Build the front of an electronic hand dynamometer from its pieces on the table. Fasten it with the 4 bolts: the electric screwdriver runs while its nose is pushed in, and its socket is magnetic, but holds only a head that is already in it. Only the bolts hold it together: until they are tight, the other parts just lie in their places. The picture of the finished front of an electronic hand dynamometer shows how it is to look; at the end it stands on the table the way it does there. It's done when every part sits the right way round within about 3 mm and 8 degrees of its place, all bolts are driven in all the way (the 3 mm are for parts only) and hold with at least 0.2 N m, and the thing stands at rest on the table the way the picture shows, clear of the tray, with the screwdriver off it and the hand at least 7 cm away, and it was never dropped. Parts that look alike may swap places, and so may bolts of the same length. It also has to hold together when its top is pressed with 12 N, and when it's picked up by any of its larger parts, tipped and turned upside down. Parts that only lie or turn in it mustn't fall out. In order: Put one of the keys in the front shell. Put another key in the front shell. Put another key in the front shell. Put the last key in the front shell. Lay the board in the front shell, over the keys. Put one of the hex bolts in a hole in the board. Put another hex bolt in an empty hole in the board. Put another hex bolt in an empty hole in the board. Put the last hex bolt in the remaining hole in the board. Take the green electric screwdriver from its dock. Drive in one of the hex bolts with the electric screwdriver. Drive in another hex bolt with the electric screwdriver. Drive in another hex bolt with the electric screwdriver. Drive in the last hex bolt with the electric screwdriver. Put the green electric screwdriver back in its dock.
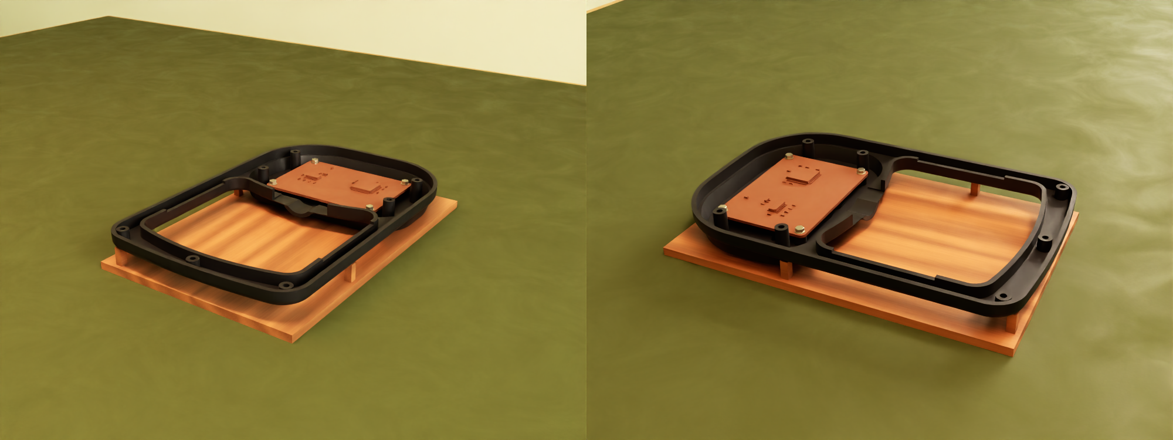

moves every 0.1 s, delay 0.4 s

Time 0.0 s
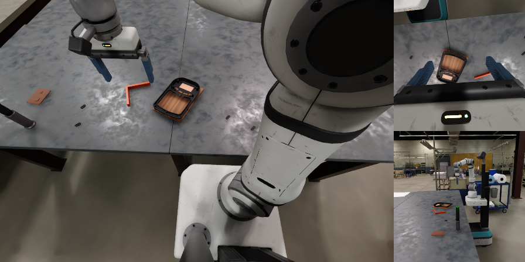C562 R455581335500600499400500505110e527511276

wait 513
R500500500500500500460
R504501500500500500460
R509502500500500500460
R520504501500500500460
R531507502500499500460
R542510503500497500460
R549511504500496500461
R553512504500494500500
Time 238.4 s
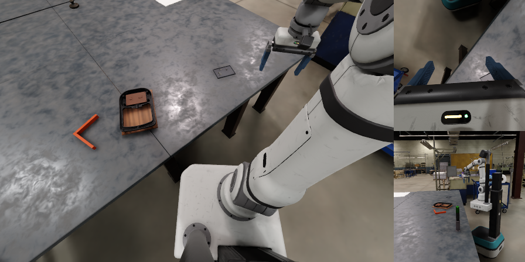C562 R572597362501600499402501519108e544511277

R513497492501503500500 B513509605
R507502499500504500500 B513511593
R516501494499505500500 B509507583
R523497487501506500500 B512512570
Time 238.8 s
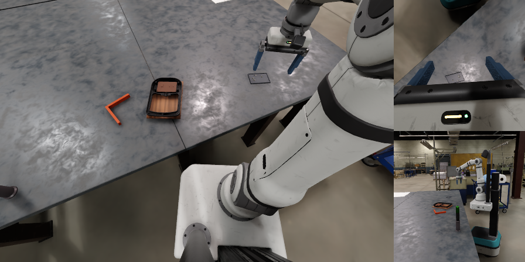C562 R568597363500600500401500517108e542511278

R513502499499506499500 B510512553
R524501492499507500500 B506508539
R529498486501506501500 B504510532
R515501495500505500500 B501511526
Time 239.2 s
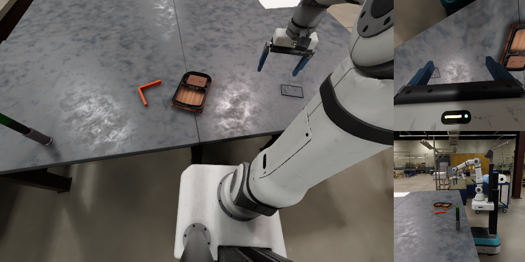C562 R573596361499600500403499523108e541511279

R513500494500504500500 B499511522
R513499493500503500500
R509500496500503499500
R509500495500503500500
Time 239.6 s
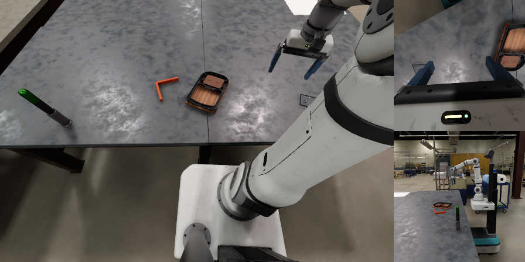C562 R583597357500600500405500532108e546511275

R507500495500502500500
R503500498500501500500
R502500499
hold
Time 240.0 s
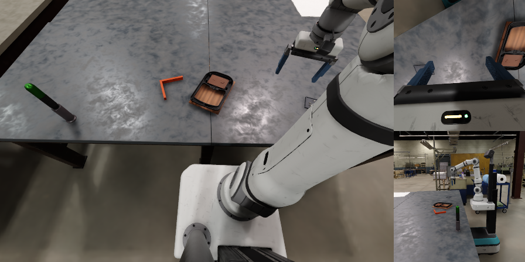C562 R587597355500600500407500536108e545511275

hold
hold
hold
B500500500
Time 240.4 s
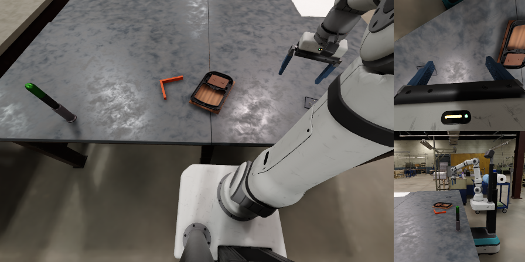C562 R589597354500600500407500538108e545511276

hold
hold
hold
hold
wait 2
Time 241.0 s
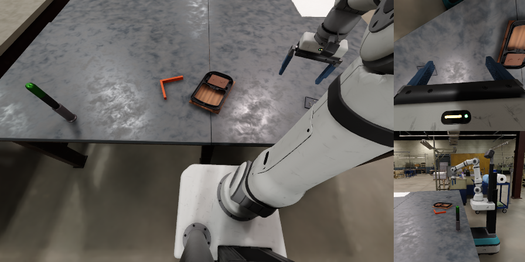C562 R589597354500600500407500538108e545511276

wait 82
R503500501500500500460
R507502502500500500460
R515504504501503500460
R525506507502507499460
R533508510505515498460
R539511513508524497460
R539511512510531497460
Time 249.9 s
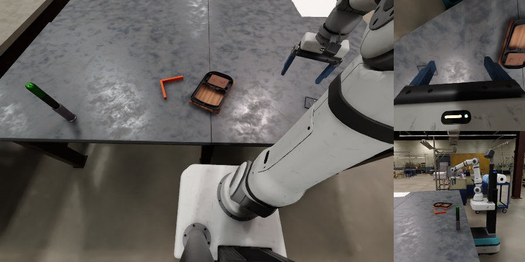C562 R592598355500600500408500539093e547511277

R536510511512535498460
R533509510514537499460
R531507509515537500466
R531507509516537502500
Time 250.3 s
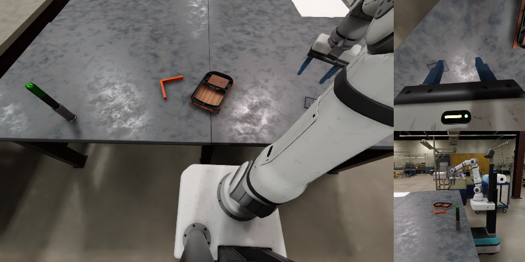C562 R607602359505599509424497566057e552512283

R531508509517536504500
R531508510517535505500
R530508510518535506500
R530509510519534508500
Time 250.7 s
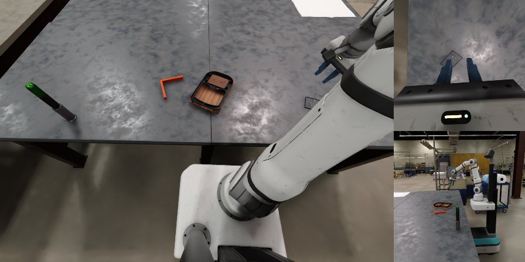C562 R620605363513596525468480593021e556513284

R530511509519533509500
R529512508519532510500
R526514508519530510500
R522514507518526510500
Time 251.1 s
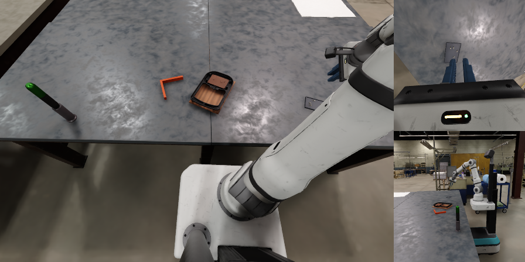C562 R634609367521589540519456588014e561514286

R519513506516521509500
R515512505514518508500
R513511504512516508500
R511511504511514508500
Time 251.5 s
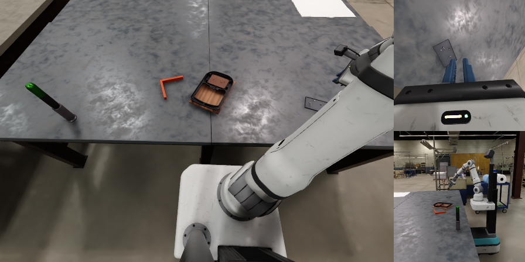C562 R645615371529580552559442556014e568517289

R510511504512513508500
R510512503512513508500
R510512502512513508500
R510513503513513509500
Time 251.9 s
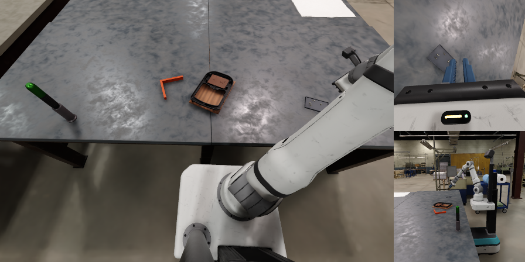C562 R651620372533574559577443529014e573519292

R510515504514514511500
R511519504517516513500
R512523504520518516500
R513529503522519517500
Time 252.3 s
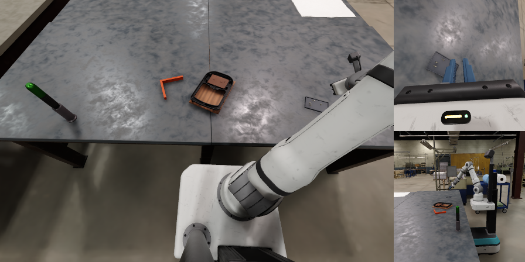C562 R655625373536567565586450504014e579522295

R513535504522519518500
R511538503520516516500
R508539503515511512500
R505536501509506508500
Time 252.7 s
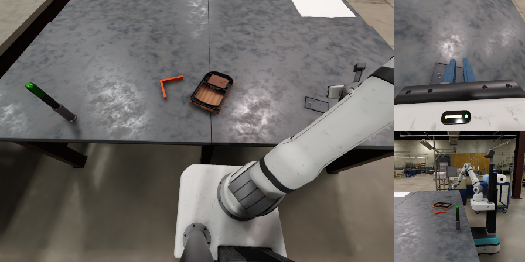C562 R660635375540557572592473471014e588529299

R502531501505503504500
R500523500
R499515500
R500508500
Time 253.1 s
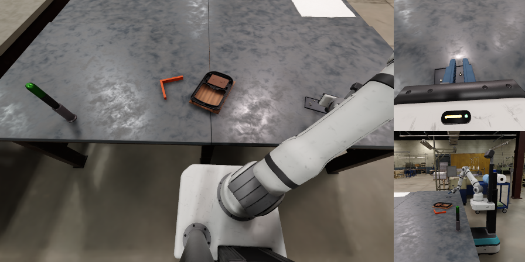C562 R663651376543548577588499452014e601541306

hold
R500500499
hold
hold
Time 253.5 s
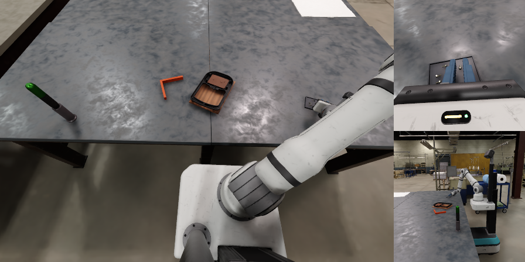C562 R663659376543547577587500451014e605547309

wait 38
R500501501500501500500
R501503502500503500500
R501504502500504500500
R500505501
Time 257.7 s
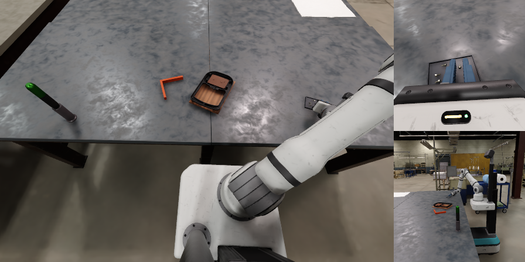C562 R663658376543547577587500451014e605547309

R500504500
R500503500
R500502500
R500502500
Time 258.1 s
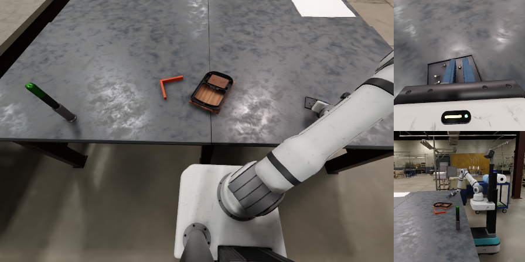C562 R664660377546547575585500448014e605548310

hold
hold
R500499500500500500486
hold
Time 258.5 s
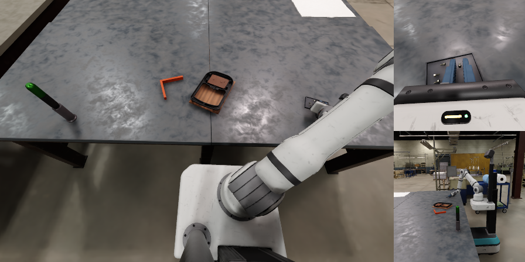C562 R664661377546547575585500448014e605549311

hold
R500500500
hold
hold
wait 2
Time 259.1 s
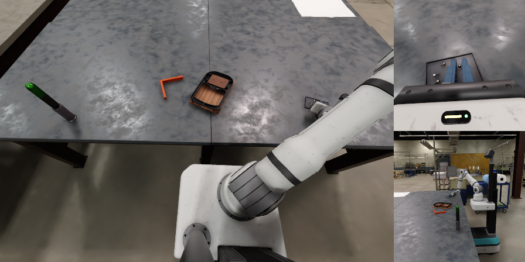C562 R664661377546547575585500448006e605549311

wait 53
R500499500
R500495500500500499500
R498488500
R492478501502498499500
R483470503503495500500
R469469506502490502500
R455474509501485506500
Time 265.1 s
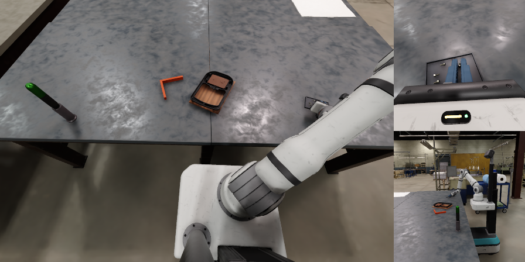C562 R664660377547546575585500448006e604547310

R447483511501481509500
R445489512499478512500
R446494512496475512500
R448497511493474511500
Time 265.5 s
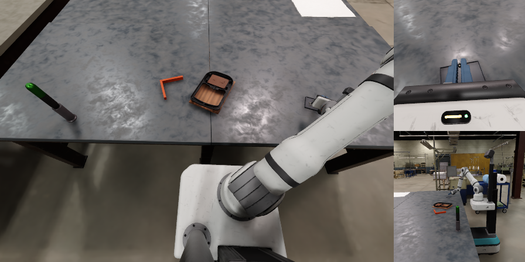C562 R654648379538545581590502456006e596538306

R448499511490474510500
R447499511488473508500
R447499510486473504500
R449499509484473500500
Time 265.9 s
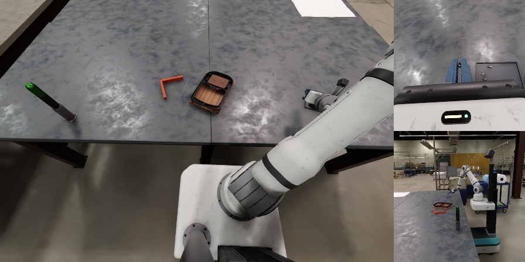C562 R632644384504551586598516486006e591533305

R451499509482474497500
R453499510481475494500
R454500510482476490500
R454500509483477487500
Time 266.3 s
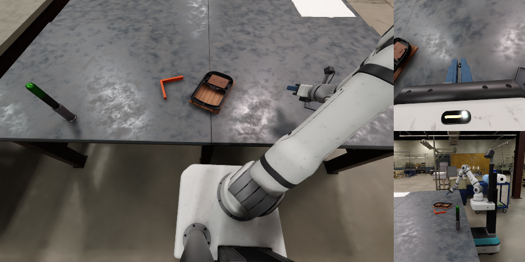C562 R610644388469564570595526519006e585532309

R454499508484478484500
R455498509485478482500
R456499509486479479500
R456500509488481477500
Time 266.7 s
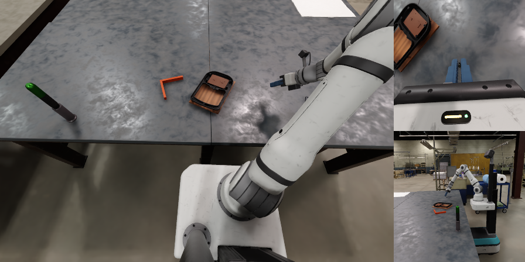C562 R587643393458585533585524548006e574530316

R455500509491481477500
R454501509493481477500
R453505509496483479500
R453509510498484483500
